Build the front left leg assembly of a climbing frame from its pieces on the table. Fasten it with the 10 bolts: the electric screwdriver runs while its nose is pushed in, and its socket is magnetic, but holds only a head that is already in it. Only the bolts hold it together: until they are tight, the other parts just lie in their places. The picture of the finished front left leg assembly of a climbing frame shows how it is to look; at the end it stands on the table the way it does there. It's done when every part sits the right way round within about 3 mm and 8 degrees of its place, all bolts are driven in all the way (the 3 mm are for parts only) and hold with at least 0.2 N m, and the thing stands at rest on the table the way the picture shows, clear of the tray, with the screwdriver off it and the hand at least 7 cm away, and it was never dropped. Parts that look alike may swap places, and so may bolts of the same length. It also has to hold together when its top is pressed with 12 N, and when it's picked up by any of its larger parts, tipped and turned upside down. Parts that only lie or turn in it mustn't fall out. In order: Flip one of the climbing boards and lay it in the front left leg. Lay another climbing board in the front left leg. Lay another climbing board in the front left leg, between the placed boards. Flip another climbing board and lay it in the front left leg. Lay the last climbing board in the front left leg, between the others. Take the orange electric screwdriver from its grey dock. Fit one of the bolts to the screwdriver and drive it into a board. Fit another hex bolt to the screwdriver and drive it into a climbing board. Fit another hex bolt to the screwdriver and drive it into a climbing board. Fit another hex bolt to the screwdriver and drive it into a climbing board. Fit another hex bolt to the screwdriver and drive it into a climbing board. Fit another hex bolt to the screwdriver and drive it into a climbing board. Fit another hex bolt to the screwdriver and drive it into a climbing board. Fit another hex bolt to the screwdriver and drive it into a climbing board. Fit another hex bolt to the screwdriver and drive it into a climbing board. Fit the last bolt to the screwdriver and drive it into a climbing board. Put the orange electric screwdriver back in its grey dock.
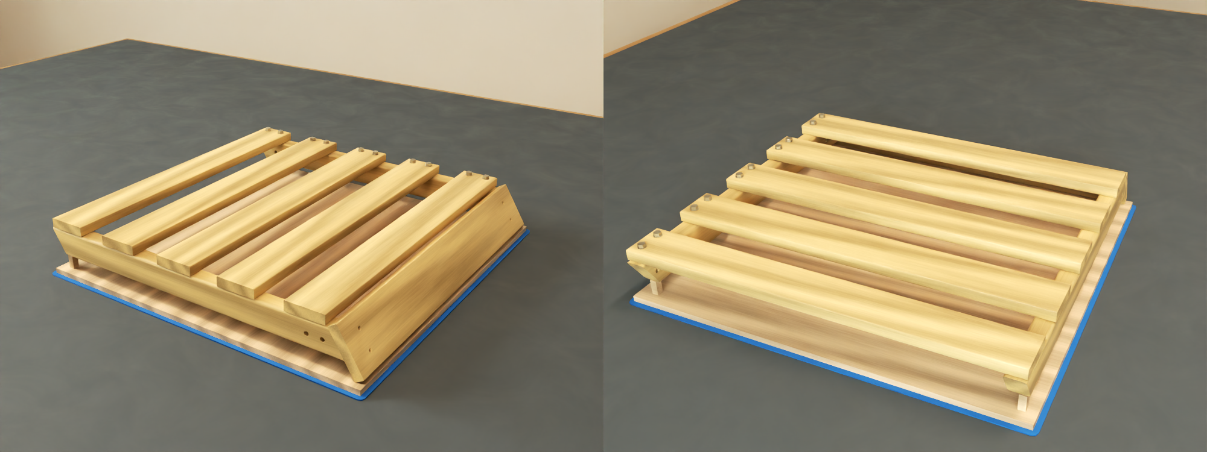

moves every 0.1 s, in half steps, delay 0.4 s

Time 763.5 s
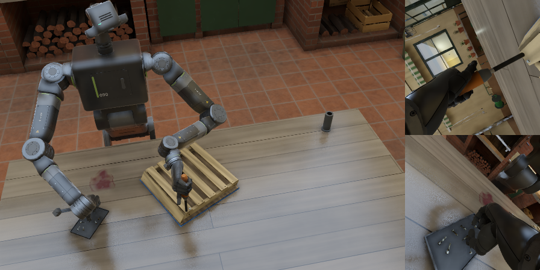C543 R370847508498600507478493597002t517534606i518560608m506544574r490540566l479539559e328781532 L484805494586530459545491589000t564404578i521469576m506472563r489472559l472459571e501800598

hold
hold
hold
hold
hold
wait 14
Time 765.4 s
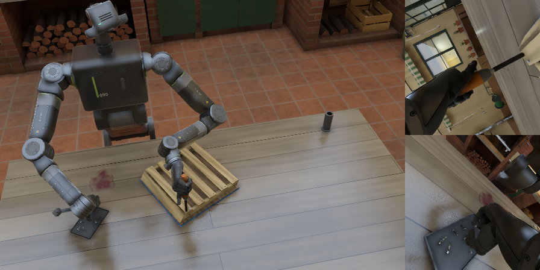C543 R370847508498600507478493597002t517534606i518560608m506544574r490540566l479539559e328781532 L484805494586530459546491589000t565404578i521469576m506472563r489473559l472459571e501800598

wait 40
R498500501 L500510503
R494504499503496500500 L500506503
R489508496504492502500e512494496 L498502504
R485514494507490502500 L497498503
R483516495507490502500 L497492503
R489516499506492501500e519498498 L495486504
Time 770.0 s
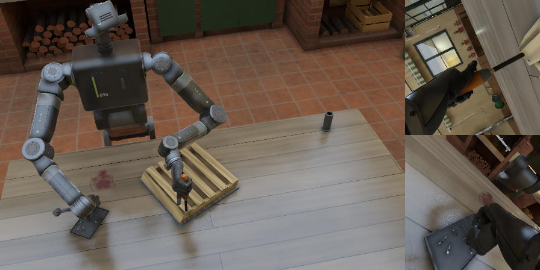C543 R370847508498600507478493597002t517534606i518560608m506544574r490540566l479539559e328781532 L484805494586530459546491589000t565404578i521469576m506472563r489473559l472459571e501800598

R493512501503494500500 L497480505
R496506501 L498466504
L498462504
R498500501 L498466501
L497474500
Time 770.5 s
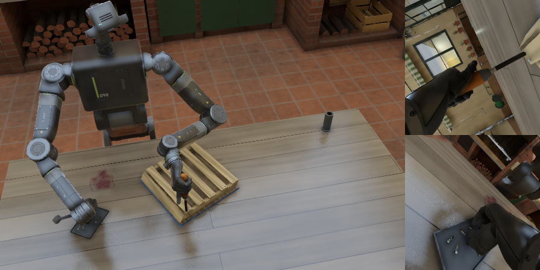C543 R367851506496599512471487595002t517534606i518560608m506544574r490540566l479539559e332780531 L484803494586529459545490589000t565404578i521469576m506472563r489472559l472459571e501799597

hold
hold
hold
L500496503
hold
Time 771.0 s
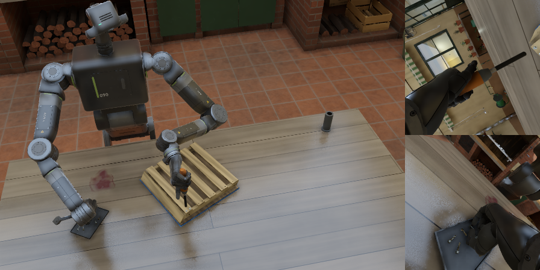C543 R367852507496599512470487595002t517535606i518560608m506544574r490540566l479539559e333780531 L484796494586529459545490589000t565404578i521469576m506472563r489472559l472459571e502797595

hold
hold
R498500501t500499501
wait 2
Ri500499500
R498502501t500501500
Rt500503498i500496498m500500498r500500498l500501498
R498500504t501505498i501494497m500500497r500500497l501500497
Rt501505498m500500497r500500497l501500497
Rm500500497r500500497l501501497
R498500501t499497502i499504503m500500502r500500502l500500502
Rt499496503m500500502r500500502l500500503
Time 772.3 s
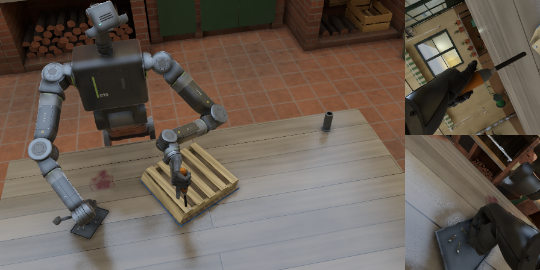C543 R367852506496599512470487595000t517536605i518558607m506544574r490540566l479539559e334780531 L484796494586529459545490589000t565404578i521469576m506472563r489472559l472459571e502797595

Rt499497503i499503503m500500504r500500503l500499504
R498502501t500499501i500499500m500500502l500500501
R498502501t500502499i500496498m500500499r500501499l500500499
Rt501503499i501495498m500500497r500500497l501500497
R498500501m500500497r500500497l501500497
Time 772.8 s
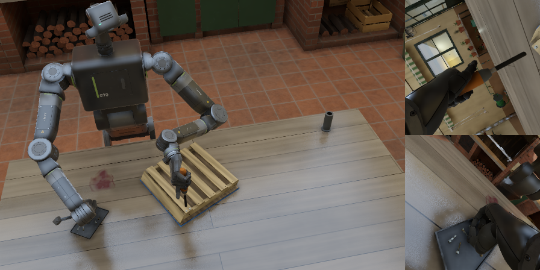C543 R366852507496599512470487595000t518539605i519557607m506543572r490540564l479539558e334780531 L484796494586529459545490589000t565404578i521469576m506472563r489472559l472459571e502797595

Rt500497502i500502501m500500502r500500502l500500502
Ri499503502m500500502r500500502
R498498501t499496503m500500502r500500502l500500502
Rm500500502r500500501l500500501
Rt499496503i499502501
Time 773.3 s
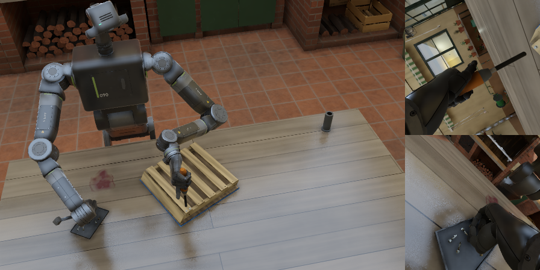C543 R367852506496599512470487595000t518540604i519554607m506543571r490540563l479539557e334781531 L484796494586529459545490589000t565404578i521469576m506472563r489472559l472459571e502797595

hold
hold
Rt500501501i500497500
Rt500504501i501495500
R498500501t500504500i501495499
Rt500501500i500498499
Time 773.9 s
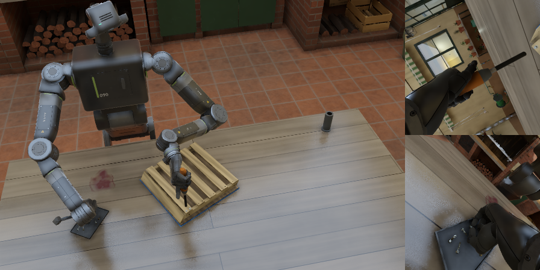C543 R366852506495599512470487595000t517538606i518557608m506543575r490540566l479539560e334780531 L484796494586529459545490589000t565404578i521469576m506472563r489472559l472459571e502797595

Rt500501498i500497498m500500499l500500499
Rt501503497i501495497m500500497r500500497l500500498
Rt501504497l501500497
Ri501495497m500500497r500500497
Rt501503499i501496498m500500497r500500497l501501497
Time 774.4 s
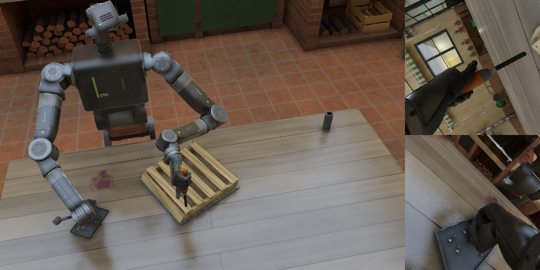C543 R367852506495599512470487595000t517541606i519554608m506543575r490540566l479539560e334780531 L484796494586529459545490589000t565404578i521469576m506472563r489472559l472459571e502797595

Rt501504499m500500497r500500497
Rt501504498m500500497r500500497l500500498
Ri500495497m500500497r500500497l500500498e500520510
Rm500500497l500500498
Rm500500497r500501498l500501498
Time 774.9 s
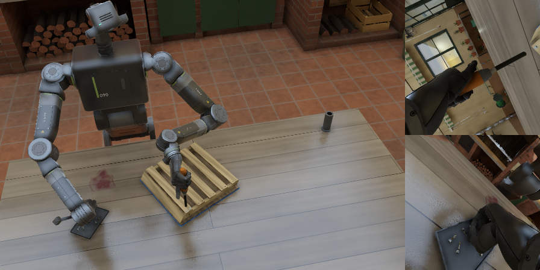C543 R367852506495599512470487595000t518541605i519553608m506543570r490540562l479539556e334780531 L484796494586529459545490589000t565404578i521469576m506472563r489472559l472459571e502797595

Rt500502500i500497499m500501498
Rm500501500r500502500l500501500
hold
Ri501497498m500500502r500501501l500500501
hold
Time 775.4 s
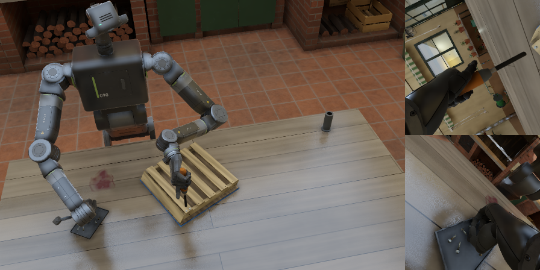C543 R367852506496599512470487595000t518541605i519553607m507543565r490540558l479540553e334783532 L484796494586529459545490589000t565404578i521469576m506472563r489472559l472459571e502798595

hold
Rr499500501
hold
Rt501502499
R498496501
R498494501
R498488501500502500500e493488495
R498482501500506500500
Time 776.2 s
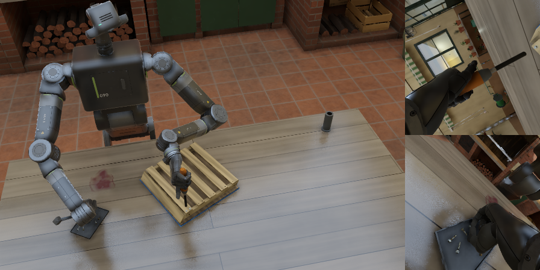C543 R367852506495599512470487595000t517541606i519554608m507544567r490542559l478540553e334783532 L484796494586529459545490589000t565404578i521469576m506472563r489472559l472459571e502797595

R500480500500520497500t500503499i500497498
R500484500499536496500i500496498m500500499r500500499
R499488498500554497500t500504498l500501499
R502490499502566496500t501505498i501495497m500501498r500501498e456504509
R500492500503572495500i501494497m500501498r500501498l500501498
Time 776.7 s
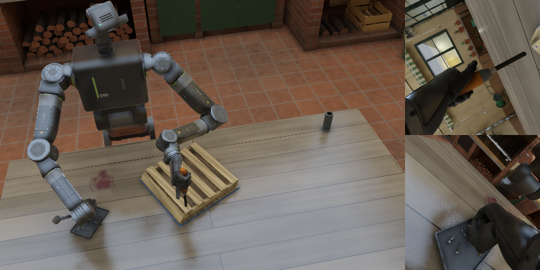C543 R366850506495599512472487595000t518541606i519553607m507544567r490542559l478540553e332781531 L484796494586529459545490589000t565404578i521469576m506472563r489472559l472459571e502798595

R499492498505572493500m500501498r500501498
R499494498506572495500m500500498
R500494497508572494500
R500494497509572495500r500500499
R499494498511572494500
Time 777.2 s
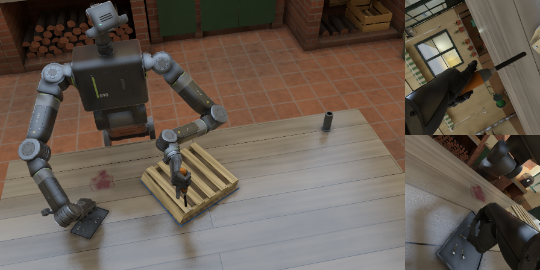C543 R368847505504599513518486597000t518541606i519553608m507545565r490543558l478541552e322782533 L484795494586529459545490589000t565404578i521469576m506472563r489472559l472459571e502797595

R500494500513572494500
R499492498513570494500
R500492497516572495500 L500494503
R499492498517572496500 L498488501
R500494500519568495500e446502548 L488478502
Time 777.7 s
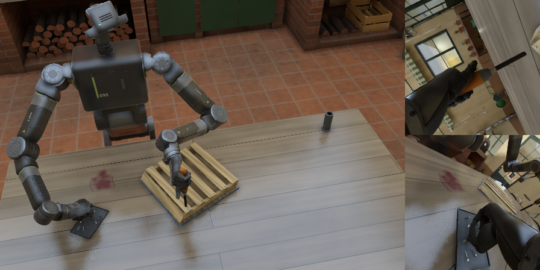C543 R369846502517598513573478565000t518541606i519553608m507545563r490543556l478542551e307787542 L484796494586529459545490589000t565404578i521469576m506472563r489472559l472459571e502797595

R500496500521568491500 L471468503500502503500
R500498500524568486500 L440470505498504510500
R500500500526566482500t500506497 L410480506494508515500
R500500500528562477500 L393494507492512522500
R500502500532560477500 L388504510488516530500
